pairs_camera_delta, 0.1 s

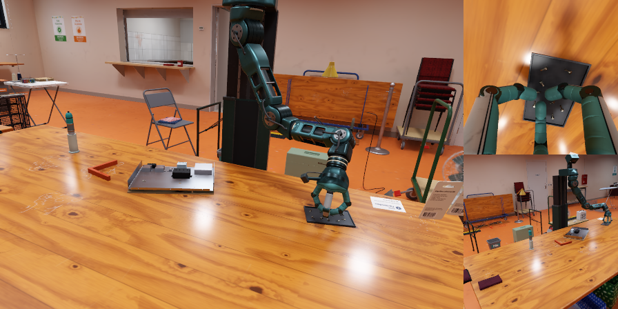R 303 191 916, -7 96 28, 45 -22 87, 15, tips 0 -16 136, 14 8 136, -13 8 136. Base. Camera 494, 5 -94 -34

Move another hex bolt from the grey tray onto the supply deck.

position x=-1 y=+13 z=+5 rotation rx=-0.3 ry=+0.1 rz=+0.0 grip=+1 thumb thumb_x=+0 thumb_y=+0 thumb_z=+0 index index_x=+0 index_y=+0 index_z=+0 middle middle_x=+0 middle_y=+0 middle_z=+0 | base forward=+0 left=+0 turn_left=+0.0
